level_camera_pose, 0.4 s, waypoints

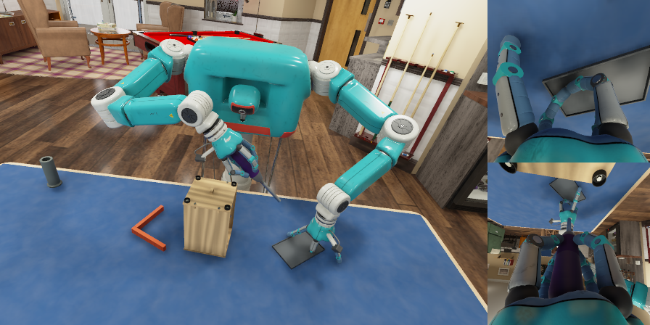R 61 415 600, 71 70 -8, 53 -44 72, 25, tips 0 -20 123, 18 0 123, 0 19 122, -19 0 123. L 302 687 572, -1 100 0, -52 0 -85, 0, tips 0 5 110, 83 0 118, 0 -6 111, -87 0 116. Base. Camera 695, 6 55 83, 99 -11 0
R515604400571570492553456572025t500500500i500500500m500500500r500500500 L575672393499600500448500415000t500500500i500500500m500500500r500500500 B500500500

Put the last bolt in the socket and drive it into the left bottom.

R520609400570570492553455572010t500520489i472500483m499473483r530500481 L575662393473596503457491410000t500498498i496500502m500504497 B500500499
